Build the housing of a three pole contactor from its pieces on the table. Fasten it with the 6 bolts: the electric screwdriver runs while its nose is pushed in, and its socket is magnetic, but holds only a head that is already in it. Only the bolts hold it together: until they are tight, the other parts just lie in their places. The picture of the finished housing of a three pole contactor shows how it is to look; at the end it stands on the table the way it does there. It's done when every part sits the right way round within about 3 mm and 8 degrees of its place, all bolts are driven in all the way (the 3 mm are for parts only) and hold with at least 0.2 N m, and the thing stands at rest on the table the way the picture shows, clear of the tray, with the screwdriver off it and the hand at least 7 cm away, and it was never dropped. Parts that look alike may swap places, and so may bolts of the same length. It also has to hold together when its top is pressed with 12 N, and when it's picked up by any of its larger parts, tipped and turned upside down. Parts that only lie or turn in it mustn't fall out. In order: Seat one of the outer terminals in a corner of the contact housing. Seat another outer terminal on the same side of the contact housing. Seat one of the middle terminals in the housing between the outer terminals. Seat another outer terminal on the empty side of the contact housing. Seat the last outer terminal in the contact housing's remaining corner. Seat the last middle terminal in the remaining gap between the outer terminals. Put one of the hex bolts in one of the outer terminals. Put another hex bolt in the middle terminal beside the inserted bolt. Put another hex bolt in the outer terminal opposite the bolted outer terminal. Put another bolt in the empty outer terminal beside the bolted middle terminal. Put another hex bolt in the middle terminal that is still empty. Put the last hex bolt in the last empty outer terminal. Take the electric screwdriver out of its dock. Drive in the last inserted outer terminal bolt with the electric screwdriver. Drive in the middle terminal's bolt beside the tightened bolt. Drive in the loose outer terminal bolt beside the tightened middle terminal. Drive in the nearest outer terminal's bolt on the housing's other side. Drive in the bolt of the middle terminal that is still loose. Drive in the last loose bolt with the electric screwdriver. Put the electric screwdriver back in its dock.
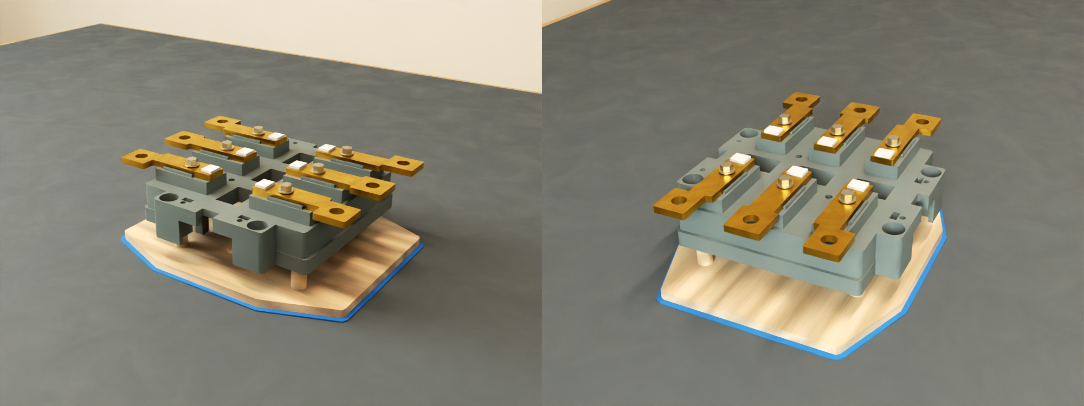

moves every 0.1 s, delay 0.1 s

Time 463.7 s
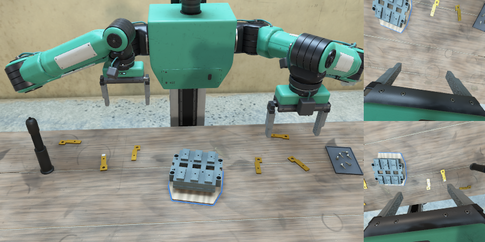C536 R457639461500600500400500496110e376624483 L566630412500600500600500504110e621612477

R500499501 L500499501
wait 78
R500498501 L500497502
R500494501 L500494502
R501488502e501490499 L500489501e499490499
R501483502e500483500 L501484501
R500480501e500479500 L501479502e499479499
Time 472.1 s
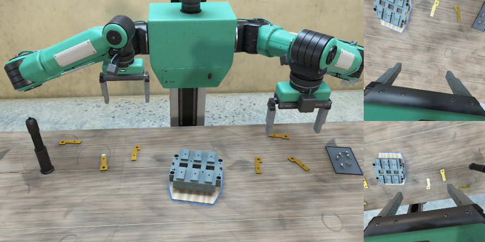C536 R457636461500600500400500496110e377622483 L566626412500600500600500504110e621611477

R500477501e500479499 L500477502e499477499
R500472501e501474499 L500471501e499472498
R500469501e501471499 L500470501e499470498
R500466501e500467499 L500466501e499467498
R501464502e501465499 L500463501e500465497
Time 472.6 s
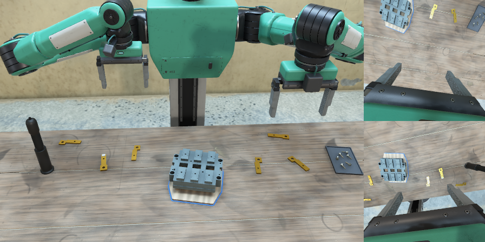C536 R457622461500600500400500496110e376609483 L566613412500600500600500504110e621597477

R500461502e500463499 L500461502e500463497
R500460501e500462498 L500460502e501461496
R500460501e500461498 L500460501e502461495
R500461501e500461497 L500460501e503461494
R500461502e499462496 L500462501e504462493
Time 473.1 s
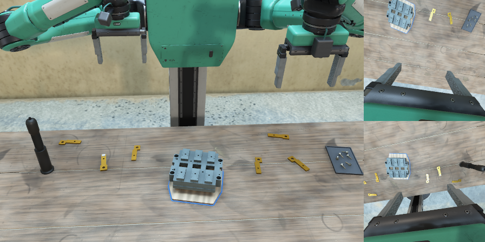C536 R457604461500600500400500496110e377589484 L566594412500600500600500504110e620578478

R500462501e499463495 L500462501e506462492
R501464501e499464495 L500464501e507464491
R501467501e498466494 L500466501e508466490
R500471502e498470493 L500470501e509469489
R500474502e497474493 L501474501e510472489
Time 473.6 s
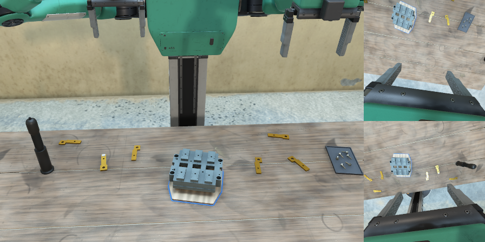C536 R457584461500600500400500496110e377571485 L566574412500600500600500504110e618559479

R500478501e497477493 L500477501e511476489
R500482501e497481492 L500481501e510480488
R500487501e497486493 L500487501e510485488
R500491501e498491493 L500492501e509491489
Re498496494 Le508496490
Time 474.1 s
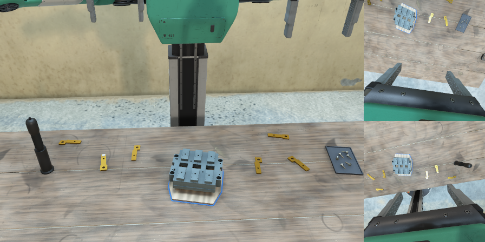C536 R457574461500600500400500496110e377560484 L566565412500600500600500504110e619548479

Le506498491
Re499500496 Le504500493
L500499502
hold
hold
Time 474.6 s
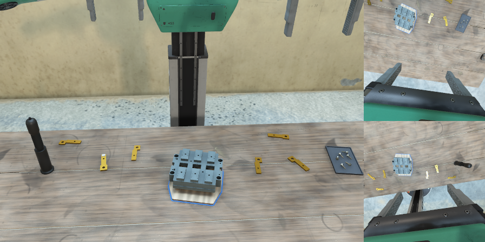C536 R457574461500600500400500496110e376559483 L566565412500600500600500504110e621547477

hold
hold
hold
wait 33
R501503502500502500500 L500503501500499501500
R501510502500507500500e495496505 L500511500500498503500e504501502
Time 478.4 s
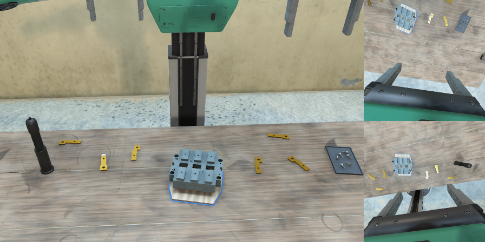C536 R457574461500600500400500496110e376559483 L566565412500600500600500504110e621547477

R500521502500515500500e490490511 L499522497500495507500e510500506
R500535503500525500500e486488516 L498533494500492511500e513506508
R499546505500532500500e486495515 L495542491500489514500
R497551505499536500500 L494547487501488515500
R498553506499537500460 L493548483501488516460
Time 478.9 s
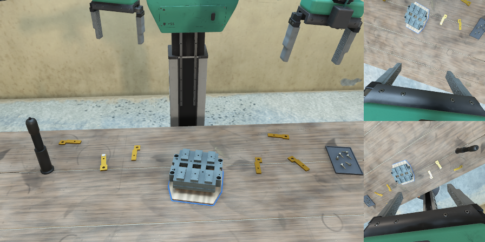C536 R457591462499600500406499535110e371556489 L565580408483599500597516517110e626551480

R499555508500537500460e494520505 L493550482502488516460
R501554509500537499460 L492549483503488516460
R501555509500537500462 L492550483503489517460
R501556509500538500500 L490550485504489517473
R501555511499538500500 L488551490504489516500
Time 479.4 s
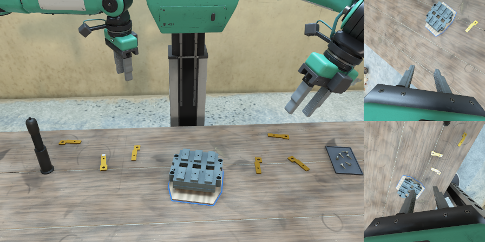C536 R456620466499600501449499586036e368566492 L560607398456590499582541538042e629570481

R500553512499537500500e499523503 L485550496505489516500
R499554513500537500500 L483547504506489516500
R498554513500537500500 L482545513506490516500
R496554515499538500500 L480543524507491517500
R495550515499538500500 L480537531508491517500
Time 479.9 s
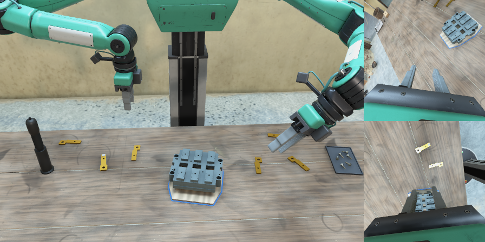C536 R456650471499600501515499599036e368579494 L552633400432574497559556558042e629589484

R496549516499538500500e499526508 L480533536508492517500
R497550518500537500500 L480530540508493517500e512533527
R497549519500537500500 L481527543509493517500
R497549520499537500500 L482524544510493516500
R496551521499538500500 L481525547510494517500
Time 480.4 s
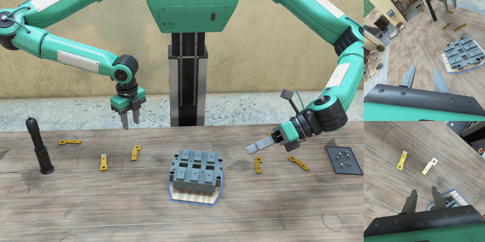C536 R454673479499600501569500572036e367594499 L543648417415553496535560572042e636607499

R496550520499537500500 L480524547510495517500
R495547518500535500500e503525514 L480524547511496517500
R496542514500531500500 L480522546511497517500
R497536510499525500500 L480520546511497517500
R499529507499517500500 L480519545511498517500
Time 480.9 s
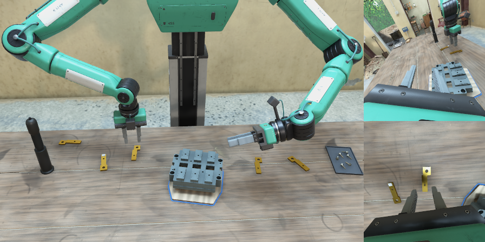C536 R452701489499600501599500512036e369608507 L531662443403524496509549586042e638624517

R500521505500509500500 L480518544510498516500
R501513502500504500500 L482515538509499514500e488524525
R500507500 L487510526507500510500
L492506515504500506500
hold
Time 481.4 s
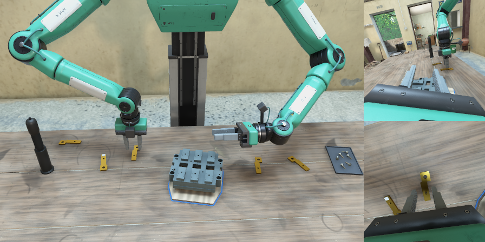C536 R452710490499600500600501500036e371614509 L523670461400501496496535594042e633637532

hold
hold
hold
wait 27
R500502501
R501505501500499499500
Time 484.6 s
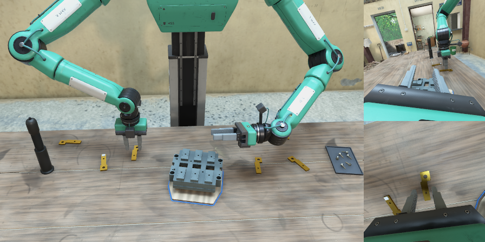C536 R452710490499600500600501500036e371614509 L523670462400500496496535594042e633639533

R501509501499498499500
R501513501499498500500
R501513501500498500500
R501509501e504503496
R500504501
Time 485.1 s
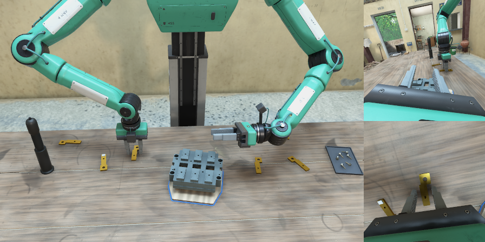C536 R453715490500600500600500503036e372617509 L523670462400500496496535594042e633639533

hold
R500501501500500500464
hold
hold
hold
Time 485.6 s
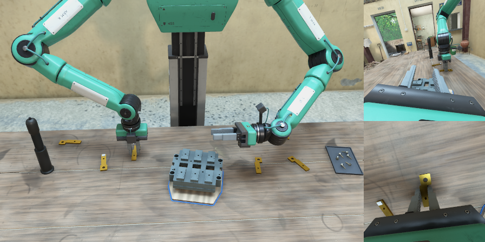C536 R452716490500600500600500503018e373617509 L523670462400500496496535594042e633639533

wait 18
R501497497 L498499501502501500500
R502491491499499499500 L494499499505503500500
R504483480497497495500 L487499497509506500500
R505477468495495490500 L479499496513509500500
R508476457493492486500 L472498496517511499500
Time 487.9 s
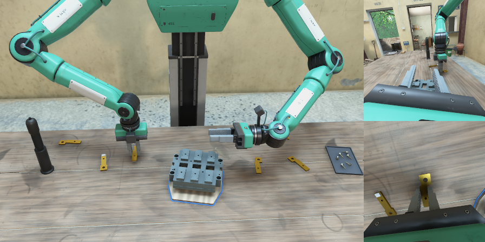C536 R454711484505600498600495506018e372615508 L519670461400500502502526597042e631639529

R511477450491490482500e491480495 L470498497519511498500
R511480446490489480500 L471499498519512498500
R510480444488488479500 L472499500519512497500
R509479444487489480500 L472498503518512496500
R511477445486490480500e502489491 L471498506518512495500
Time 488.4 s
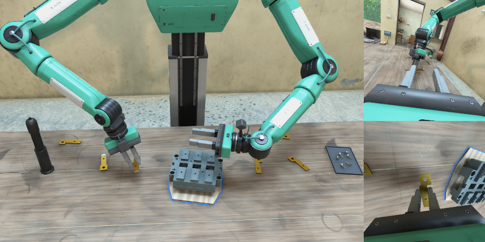C536 R458701457538591485590467528018e367606506 L504670460403500523523491597042e619638512

R513475449485490481500 L472498507517511495500
R512474452484491482500 L475498507514509495500
R513471462484492482500e502518509 L481499507509506497500
R516465479483492481500 L488499506505503498500
R518463504482493482500 L494499505
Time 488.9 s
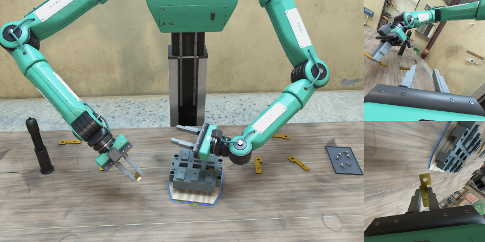C536 R464688432568568473569451553018e368605505 L491670463408500538536466587042e607636501

R517465526482494482500
R516471540483494483500 L501499502
R516475546483495483500e497533556
R518477546482496484500e503533555
R523479544482497484500
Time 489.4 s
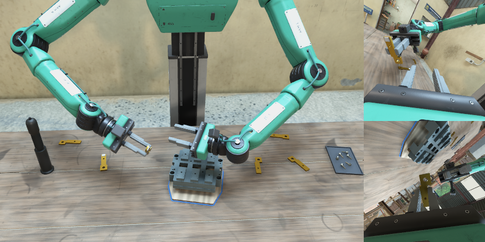C536 R473672447587534465548453574018e365619527 L490669464408500538536465587042e606637500

R526480540482497484500
R526483527484498486500
R522486514488499489500
R514492505494499493500
R507497502
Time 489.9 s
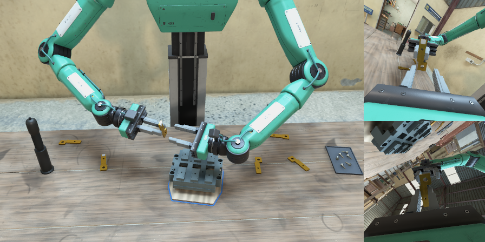C536 R484663460593503462536465587018e375638550 L490669464408500538536466587042e606637500

R502499501499500500500
hold
hold
hold
hold
hold
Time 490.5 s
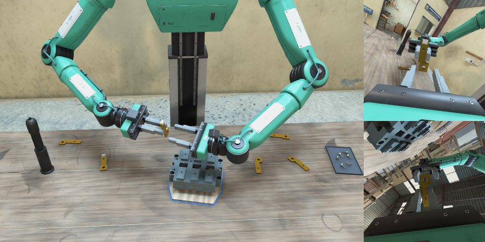C536 R484663460593502462536466587018e377640552 L490669463408500538536466587042e606637500

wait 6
L498499502
L495499502
L491499504499501500500
L488500504
L488500505e493500495
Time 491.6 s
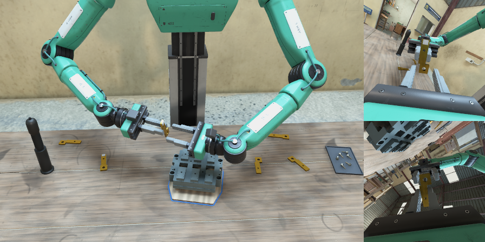C536 R485663460593502462536466587018e377640552 L487669464408500539537466587042e605637500

L492500504
L497499503
hold
hold
L500499501500500500460
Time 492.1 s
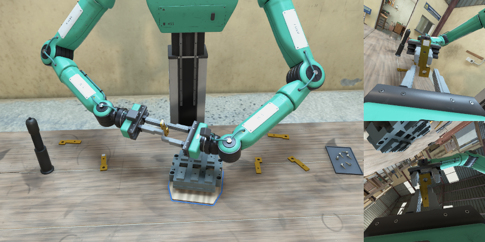C536 R484663460593502462536466587018e377640551 L484670465408501539537466587042e603637499

L500499501500500500460
L501499501500500500470
L501499501
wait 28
R501499501500500500519
hold
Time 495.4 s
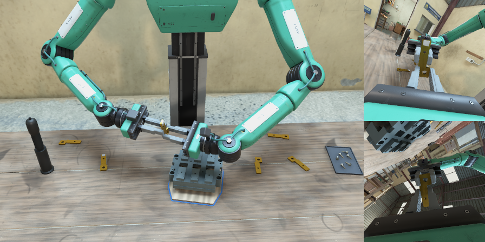C536 R484663460593502462536466587018e377640551 L484670465408501539537466587023e603637499

hold
hold
R500499501
R495499500 L502499500
R487500498500500502500 L505499498499500500500
R476502491500500506500 L511498495495500498500
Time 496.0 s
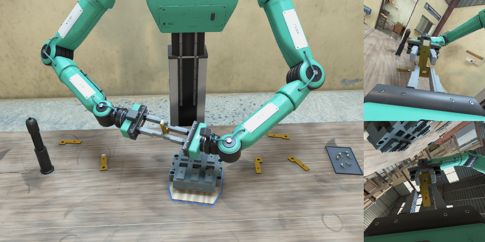C536 R484663460593502462536466587037e377640552 L484670465408501539537466587023e603637499

R466504483499499511500 L517498492490501496500
R459507476499499517500 L521499489482502493500
R456510475500498521500 L522500487475503491500
R452513485500498522500 L521501486471505489500
R449516498500497523500 L520501486470507488500
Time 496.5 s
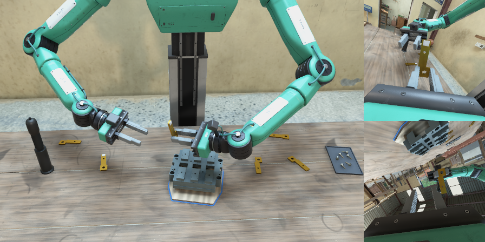C536 R468666452591519464541474587037e365625543 L491669461409515539536481591023e610630495

R448517513500497523500 L519500485470509488500
R449516522500496523500 L520501484471510488500
R453517530500495522500 L520502484472512487500e504468481
R457518535501494522500 L521502482473514486500
R458517540502494522500 L520503482474516486500
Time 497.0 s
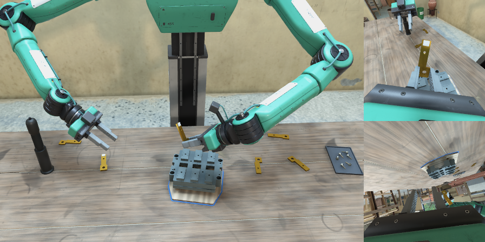C536 R439675457576557470542492590037e351599542 L502671451424556533552523582023e616615487

R458515541502494522500 L519505482475517486500
R460515542502493522500 L518507482477519485500
R462516544503492522500 L518509483478520484500
R462517545504492522500 L517512482480521484500
R462518544504492521500 L516515483481521483500
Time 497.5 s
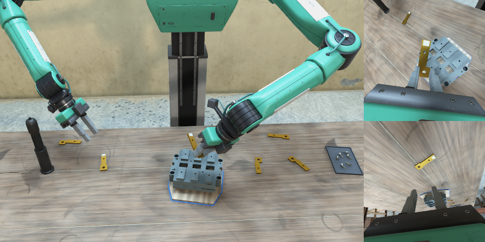C536 R418684479551584480532503595037e346579547 L512675441451585521582535546023e613601478

R461520542504492521500 L515517485483522482500
R460522539505491521500 L514518487485523482500
R461525535506492520500 L512519490487522482500e473489485
R464526531506492519500 L510520493489520483500
R472526524505493516500 L507520496493515487500
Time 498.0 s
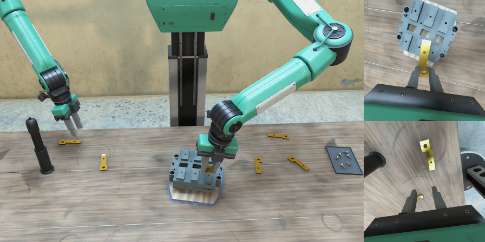C536 R397696500519598493516504599037e345572549 L519684433486599506599514501023e602594471

R481524515504495512500 L504520499496510492500
R489521508503497508500 L503519500
R495515505501498504500 L503515501
R498509503 L502509502500500500500
R500504502 L501503501
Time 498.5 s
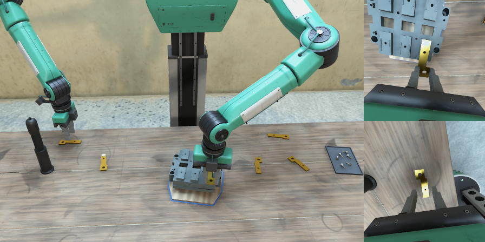C536 R387708507501600500508500600037e346580549 L521694432500600500599500484023e595596469

L500500501
R500500501
hold
R501499501
hold
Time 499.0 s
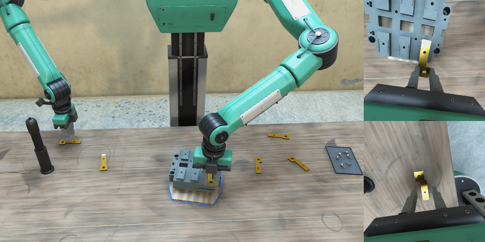C536 R387709507501600500507500600037e346581549 L521696432500600500599500484023e594597469

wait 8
L501501501
L501505501
L501506501
L501505501
L501503501
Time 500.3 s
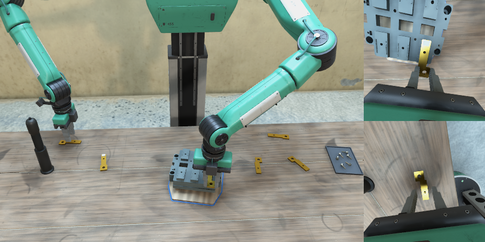C536 R387709507501600500507500600037e346581549 L521698432500600500599500484023e594598469

L500501501
L499501501
L498501502
L499500501
hold
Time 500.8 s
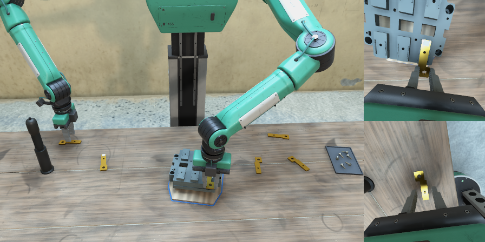C536 R387709507501600500507500600037e346581549 L520699432500600500599500484023e593599470

L501499501
L501500501
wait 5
Le500505502
hold
hold
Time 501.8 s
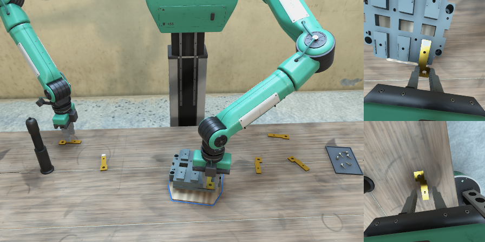C536 R387709507501600500507500600037e346581549 L520699432500600500599500484023e593600470

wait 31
L501500501500500500514
R501502501500501501500 L501500501500500500513
R501506501500502501500
R500510501500502501500
R500512501500502501500
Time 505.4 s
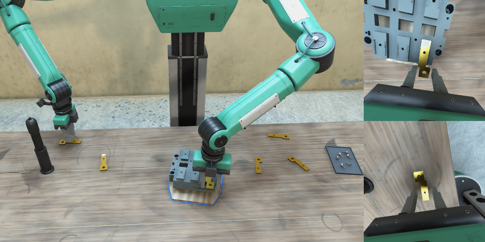C536 R387710507500600500508500600037e346583549 L520699432500600500599500484036e593600470

R501511501500502500500
R501507501
R501503501
hold
hold
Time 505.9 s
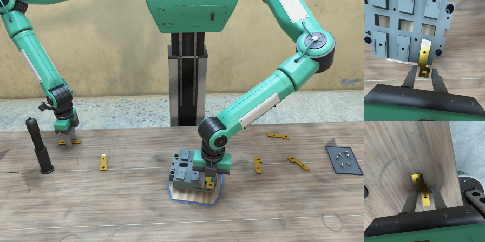C536 R387716507500600501511500599037e347587548 L520699432500600500599500484036e593600470

R501499501500500500464
hold
hold
hold
L501499501
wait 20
R501496500 L501497501
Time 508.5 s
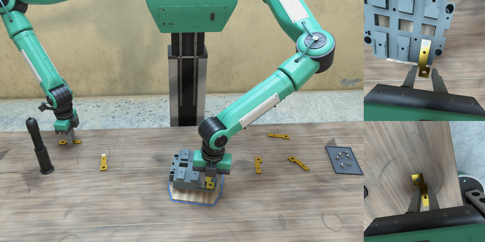C536 R387716507500600501511499599018e347587548 L520699432500600500599500484036e593600470

R503489500 L501493501
R508478498500499496500 L500486502500498502500
R517466496500497491500 L499477503500495506500
R526459491500495486500 L498471505500490511500
R535458486500494481500 L498472507501485517500
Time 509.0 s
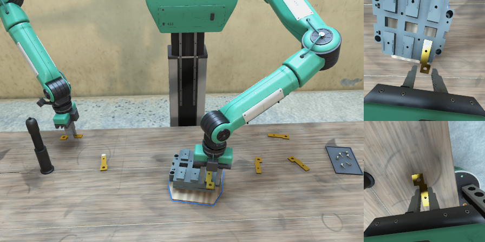C536 R391706506508600501508499600018e346581549 L520692432495600500599505489036e597598470

R542461480499494478500 L495475510502481521500
R547465477499493477500 L493478513504479524500
R551468476498493477500 L491479516506479525506
R553471479498493476500 L490481518508480525500
R553473480497494476500 L489483519510480525500
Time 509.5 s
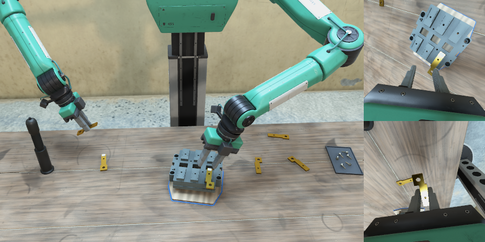C536 R414687494545589502496500600018e345575548 L516680438457590498588542524042e616600479

R552475479497495477500 L488486520511482526500
R553477478496495477500e507531488 L487488521513483526500
R554478478496495477500 L486489521514484526500
R554479479495495477500 L484490520516485525500
R554481479495496477500 L483493521517487525500
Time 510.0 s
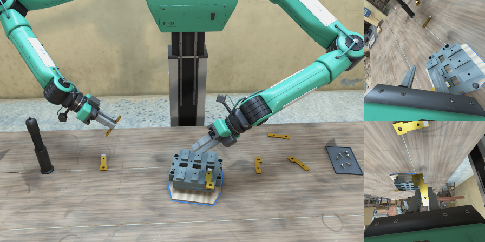C536 R441675483577563503488510599018e348589543 L509673448423563497549563560042e628611494

R554482478495497477500 L483494520517489526500
R555483477494497477500 L482496519518491526500
R554484477494498477500 L480496516519492526500
R554485480494498477500 L478495514520494526500
R550486483494499479500 L477494512518496524500
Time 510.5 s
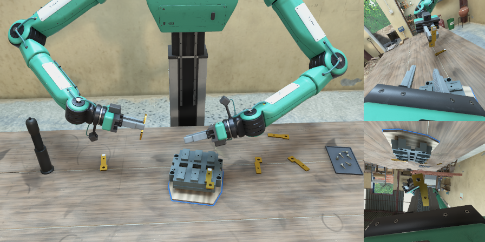C536 R467667471595531504489524596018e360615536 L501671457404529497513554583042e626633512

R544487487495500482500 L479495508514498519500
R533490490496500486500 L484497504509499513500
R519495496498500492500 L490498502505499507500
R508498499499500497500 L495499502
hold
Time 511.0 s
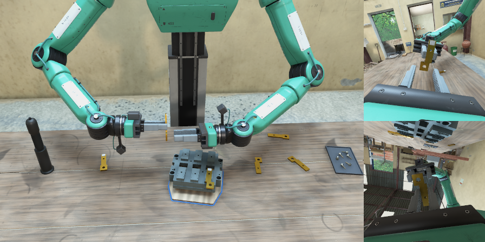C536 R486662464600503503496534594018e376635533 L491669460400501496496534594042e614648523

R500499501 L500499501
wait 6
R501499501
hold
hold
hold
L500499501
L498499501
L494499500500500501500
